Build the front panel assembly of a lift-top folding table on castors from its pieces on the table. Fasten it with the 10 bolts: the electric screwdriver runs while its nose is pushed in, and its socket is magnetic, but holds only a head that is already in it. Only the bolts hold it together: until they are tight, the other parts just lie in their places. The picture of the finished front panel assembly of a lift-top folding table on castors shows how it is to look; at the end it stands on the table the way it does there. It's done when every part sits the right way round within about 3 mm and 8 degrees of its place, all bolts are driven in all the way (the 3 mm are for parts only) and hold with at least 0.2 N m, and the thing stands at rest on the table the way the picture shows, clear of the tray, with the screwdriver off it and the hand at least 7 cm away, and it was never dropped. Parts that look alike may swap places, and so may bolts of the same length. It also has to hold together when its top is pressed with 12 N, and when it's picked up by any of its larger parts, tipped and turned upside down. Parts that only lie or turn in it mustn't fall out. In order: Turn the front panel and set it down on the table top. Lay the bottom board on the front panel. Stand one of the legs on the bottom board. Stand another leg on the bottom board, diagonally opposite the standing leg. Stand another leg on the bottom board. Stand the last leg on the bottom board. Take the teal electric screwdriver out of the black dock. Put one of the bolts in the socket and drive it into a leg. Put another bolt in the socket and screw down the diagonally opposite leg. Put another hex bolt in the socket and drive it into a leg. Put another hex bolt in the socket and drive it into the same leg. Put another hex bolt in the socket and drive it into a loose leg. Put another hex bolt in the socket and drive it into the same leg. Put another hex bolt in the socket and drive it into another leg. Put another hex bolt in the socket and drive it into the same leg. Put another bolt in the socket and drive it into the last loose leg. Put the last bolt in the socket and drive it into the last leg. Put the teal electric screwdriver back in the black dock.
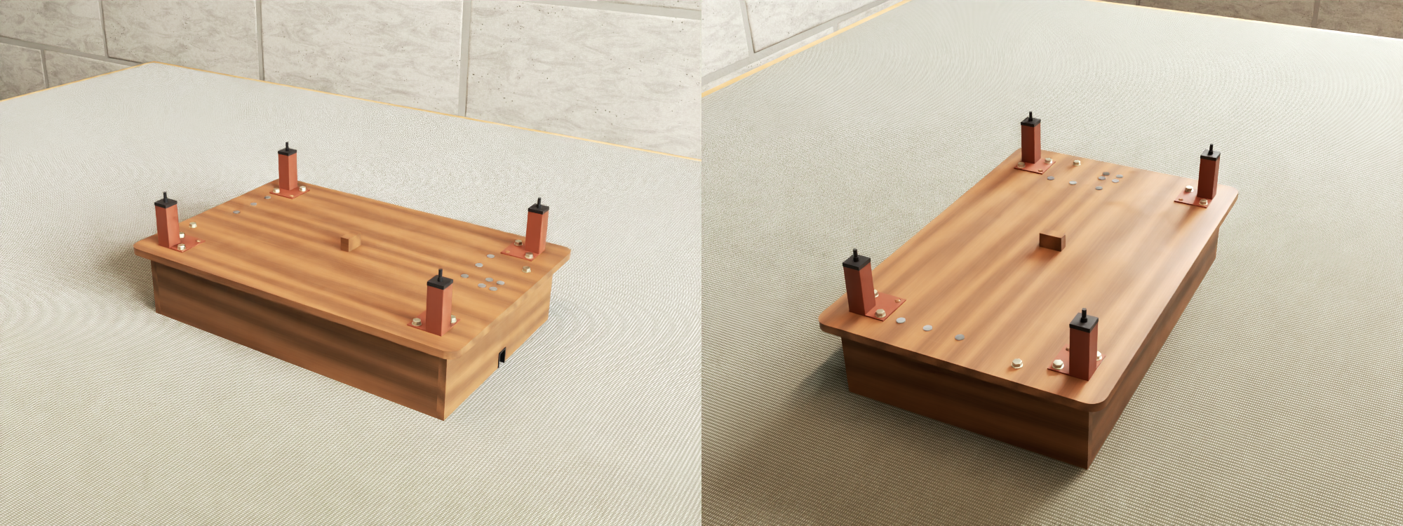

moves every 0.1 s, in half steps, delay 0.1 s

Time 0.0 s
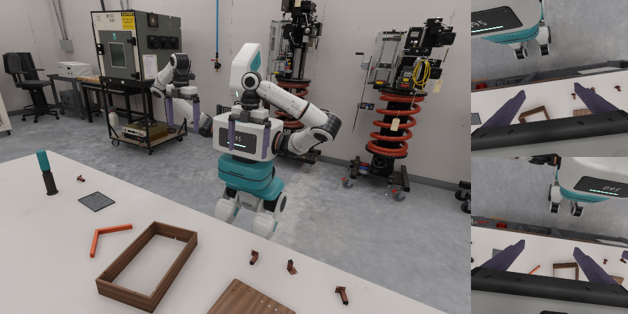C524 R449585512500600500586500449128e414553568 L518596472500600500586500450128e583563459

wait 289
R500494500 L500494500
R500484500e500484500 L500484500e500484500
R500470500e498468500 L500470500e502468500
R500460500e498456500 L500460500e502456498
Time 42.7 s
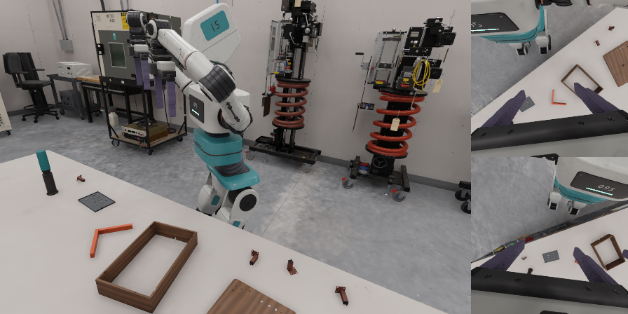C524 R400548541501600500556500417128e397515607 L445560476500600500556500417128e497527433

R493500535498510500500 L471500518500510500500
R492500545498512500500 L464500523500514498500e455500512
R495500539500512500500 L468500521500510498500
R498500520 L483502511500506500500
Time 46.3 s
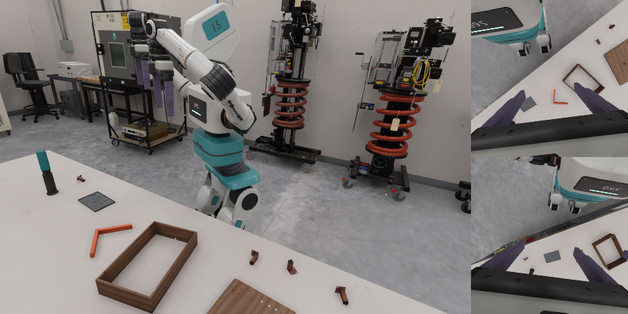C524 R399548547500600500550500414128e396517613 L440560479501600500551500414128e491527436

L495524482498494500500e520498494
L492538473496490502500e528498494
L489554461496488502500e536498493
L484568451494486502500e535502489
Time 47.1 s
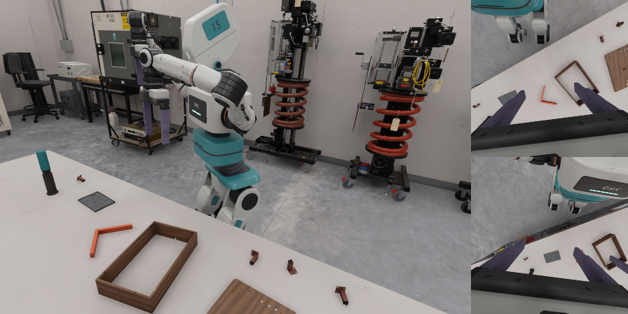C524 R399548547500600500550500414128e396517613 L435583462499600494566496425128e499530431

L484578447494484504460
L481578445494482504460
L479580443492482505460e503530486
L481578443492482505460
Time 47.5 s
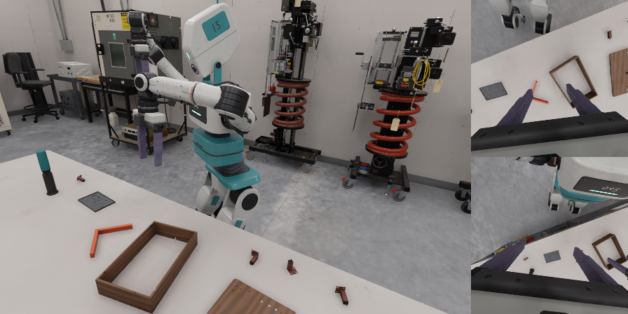C524 R399548547500600500551500414128e396517613 L431601450497599490575496434085e501538427

L483578445494484504461
L483580443495484506500
L483580443495484506500e497528490
L481578445494482504500
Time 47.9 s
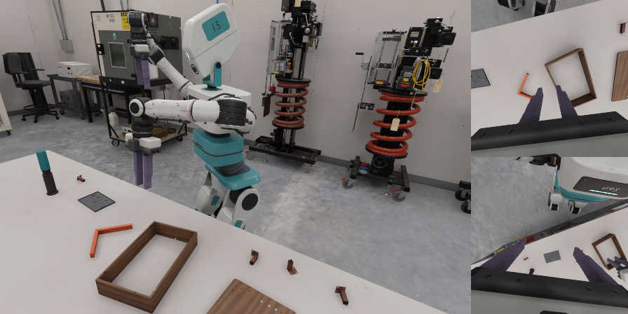C524 R399548547500600500551500414128e396517613 L427619438496599486583496445035e501546424

L480578447495482506500
L482582447495484506500
L483582445495484506500
L485582445495484506500
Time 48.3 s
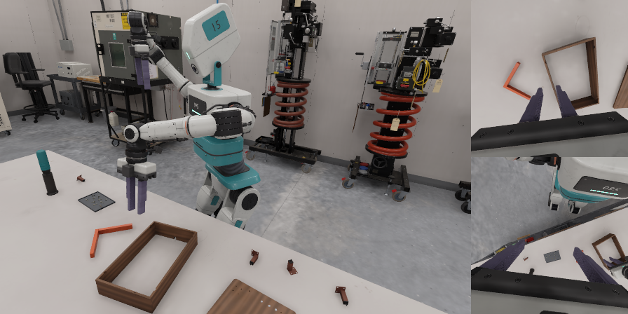C524 R399548547500600500550500414128e396517613 L423636426494598481590497456035e498552422

L486574449495484506500
L486564453495486506500e482522499
L487548463497490506500
L492532477496494504500
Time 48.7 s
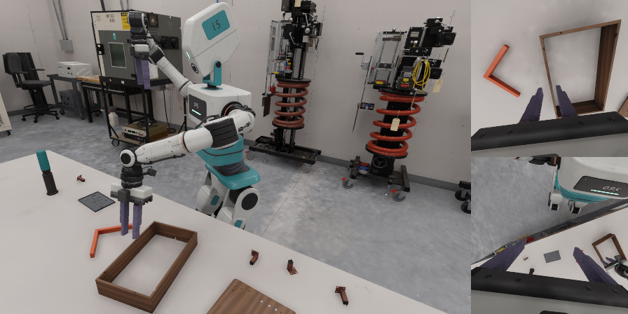C524 R399548547500600500551500414128e395517613 L420652415493597477594499467035e494559422

L497520486498496502500
hold
hold
hold
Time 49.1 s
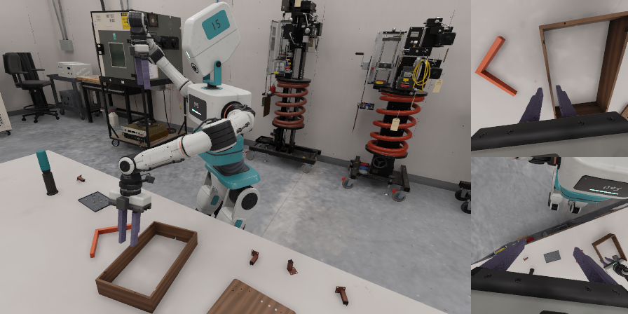C524 R399548547500600500550500414128e395516613 L419656413492597476595500469035e493561422

L500500500
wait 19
L500504500
L502510498
L502520498
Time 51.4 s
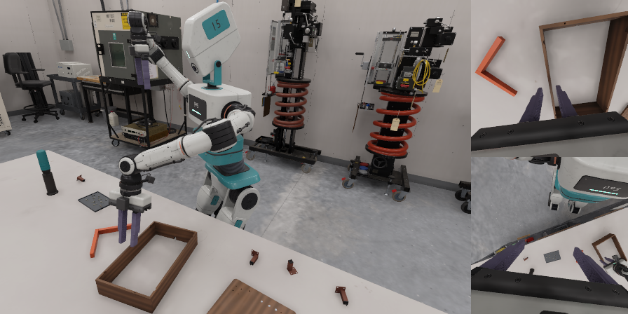C524 R399548547500600500550500414128e395516613 L419656413492597476595500469035e493561422

L502532496
L502540498498502500500
L502542500
L502534500
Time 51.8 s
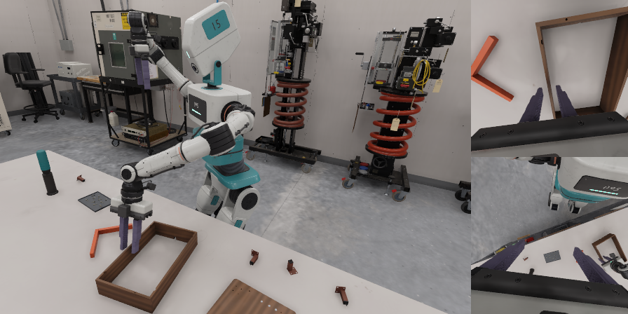C524 R399548547500600500550500414128e395516613 L419663412492597476595500469035e492564422

L500520500
L500510500
hold
hold
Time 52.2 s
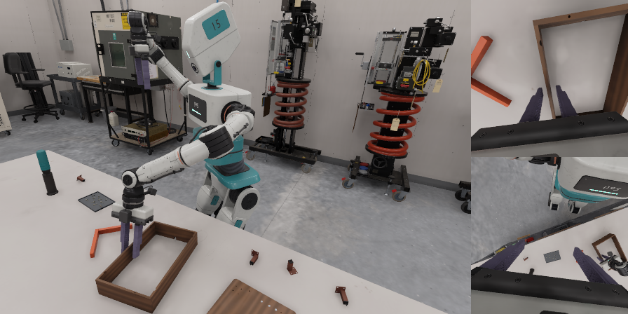C524 R399548547500600500550500414128e395516613 L420668412492597476595500469035e491567422

L500500500500500500465
hold
hold
hold
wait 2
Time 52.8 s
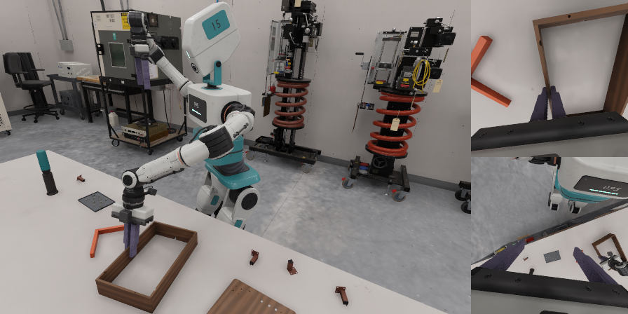C524 R399548547500600500550500414128e395516613 L420668412492597476595500469006e491567422

hold
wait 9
L500496500
L500488500
L506482502500494500500
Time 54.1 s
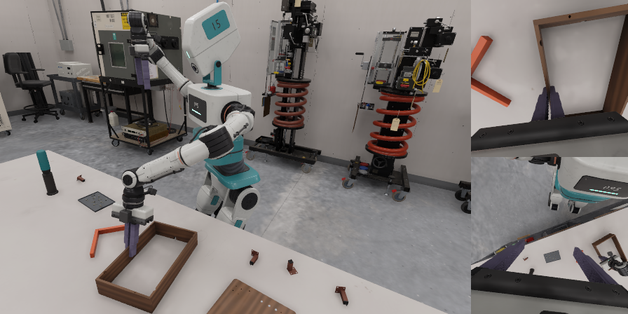C524 R399548547500600500550500414128e395516613 L420667412492597476595500469006e491567422

L512480505500484500500
L523484506500474498500
L531488506500464498500
L537492509500456498500
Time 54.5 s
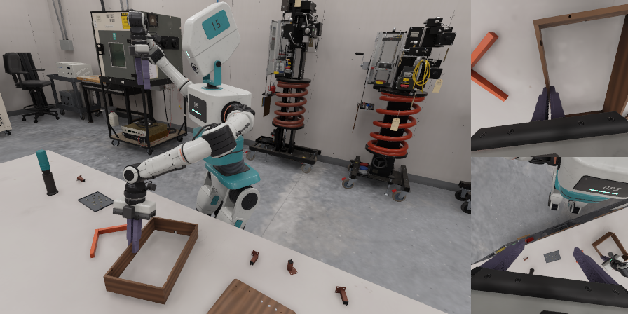C524 R399548547500600500550500414128e395516613 L424663413496597475599501488006e493565422

L539496511500454498500e504494500
L541500511500452498500
L545500512500450498500
L543500513500452500500
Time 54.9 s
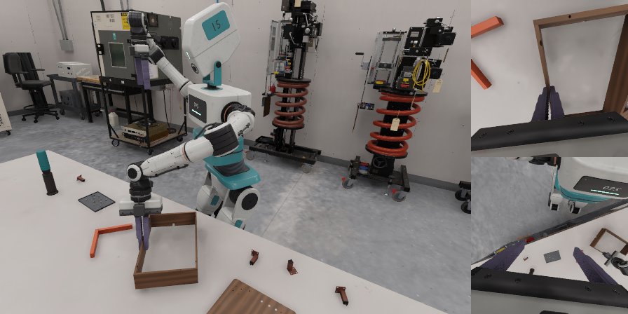C524 R399548547500600500550500414128e395517613 L432663416505597475598500520006e494564421

L541500513500452500500
L541500513502450498500
L541498515502450498500e510496499
L541498515500452498500
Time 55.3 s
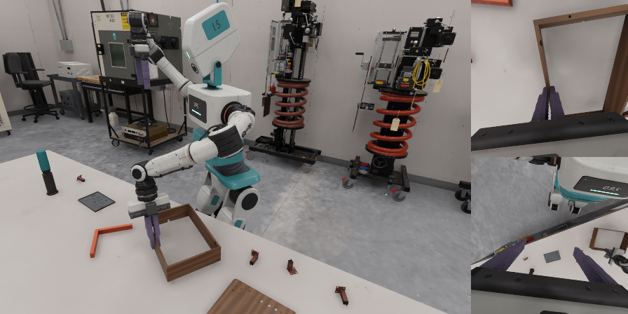C524 R399549547500600500550500414128e396517613 L442663419515597480580500559006e498564421

L539498515500452498500
L535500513502456498500
L529506510502464498500
L521510506500474498500
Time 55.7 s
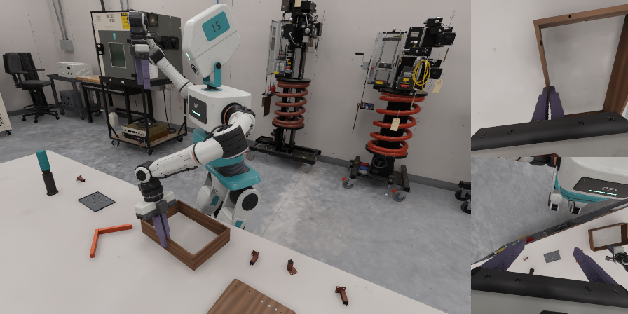C524 R399548547500600500551500414128e396517613 L449663421520597485559500581006e501565420

L512514503500486500500
L506514503502494500500
L502512502
L500506500
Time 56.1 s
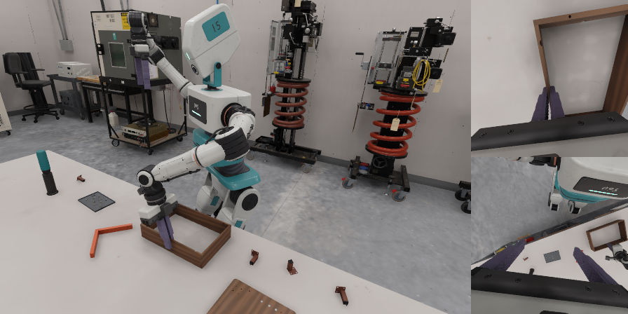C524 R399548547500600500551500414128e396517613 L451666422522597488550500586006e503566420

L500504500500500500522
L500504502
hold
hold
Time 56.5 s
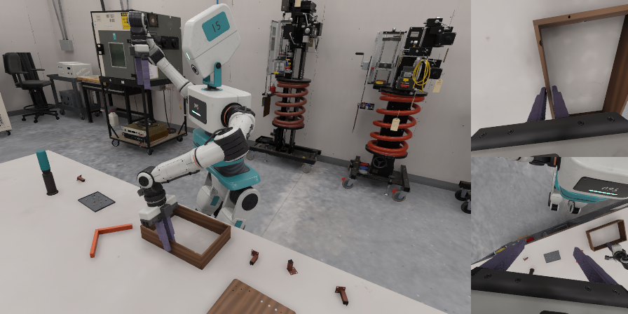C524 R399548547500600500550500414128e396517613 L451667422522597487550500586026e502567420

hold
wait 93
L500498500
L500494500
L500486500
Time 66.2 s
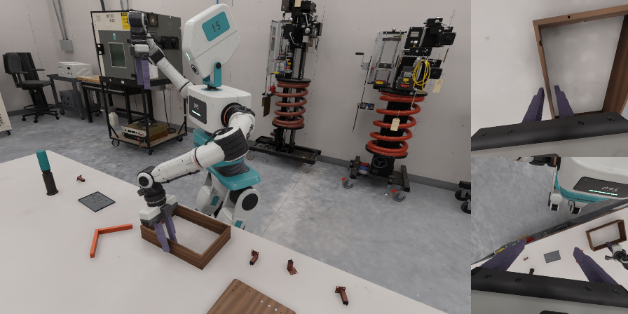C524 R399548547500600500551500414128e396517613 L451667422522597488550500586028e502567420

L500474500
L500464498500498500500
L505458492498490500500
L513458485494480502500e522480500
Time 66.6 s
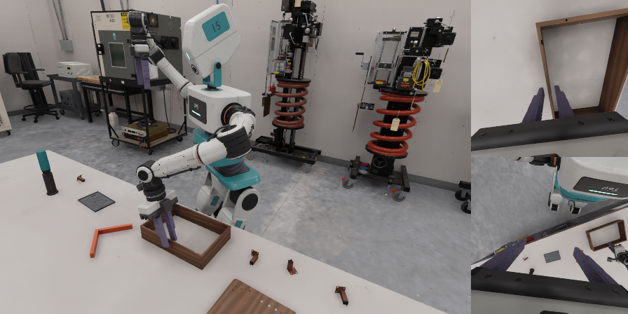C524 R399548547500600500550500414128e396517613 L451661422522597488549500587028e504565420

L524466472490466505500
L533476459488454505500
L540486451486444505500
L544492444484438505500
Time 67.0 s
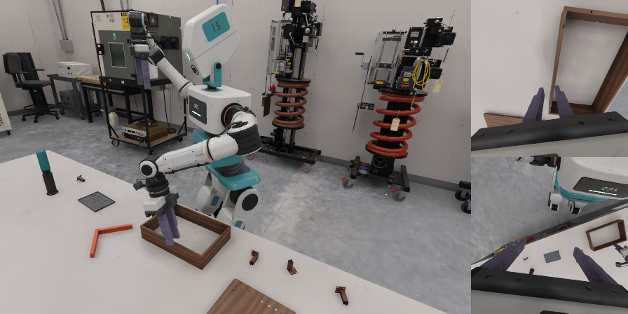C524 R399548547500600500550500414128e396517613 L457654414522597487522508597028e511563420

L543496442483436507500
L541500442483436507500
L541500442483438507500e530502504
L543500442483438507500
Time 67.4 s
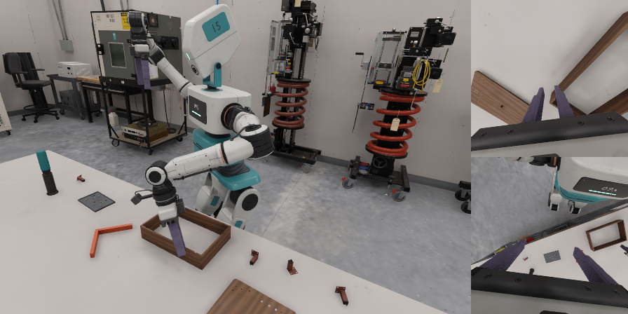C524 R399548547500600500550500414128e396517613 L466654402523596486473520594028e520564420

L543500442481436508500
L543504442481436508500
L544506444483438507500
L544506444483438509500
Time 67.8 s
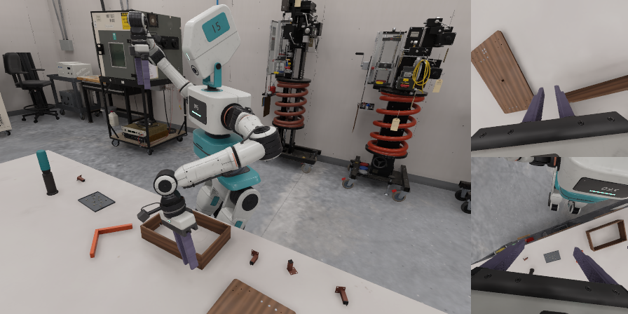C524 R399548547500600500550500414128e396517613 L475654389524596485431528567028e527566421

L546504444481436510500
L546504444479436508500
L544506444481438508500
L542508444481438510500
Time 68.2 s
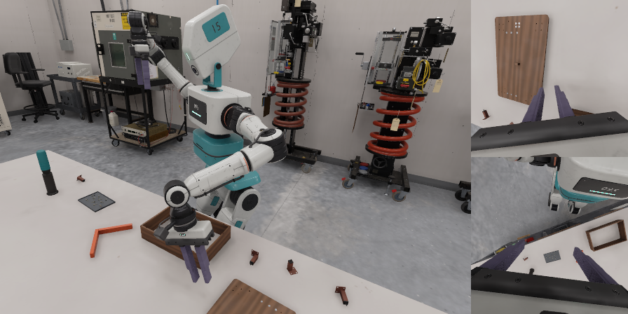C524 R399548547500600500551500414128e396517613 L485655376526595484407529523028e531568421

L541508442481438510500
L543510440479438510500
L543510442479438510500
L544512446481438510500
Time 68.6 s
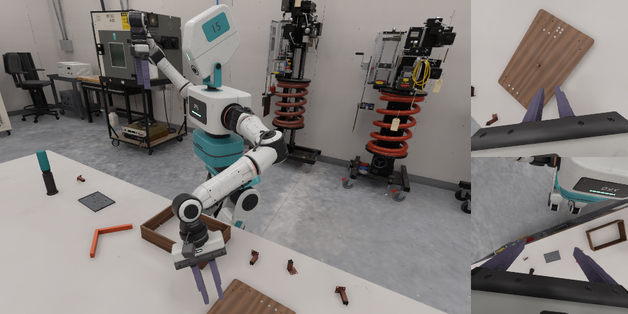C524 R399548547500600500551500414128e396517613 L495657363526595483406521473028e531569422

L542514444479438510500
L542514444479438510500
L536514451483446509500
L531514457485454507500
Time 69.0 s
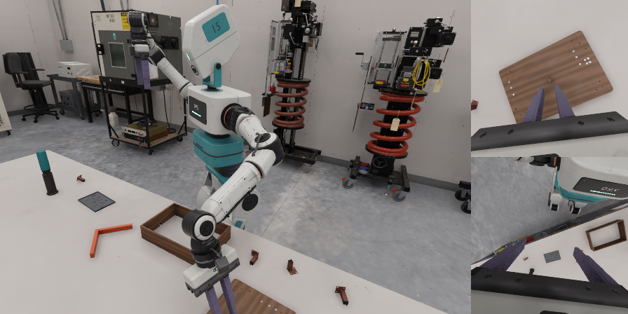C524 R399548547500600500551500414128e396517613 L504660351527594482429508430028e528571421

L522510470488468505500
L515506483492480503500
L507502491
L502500496498498500500
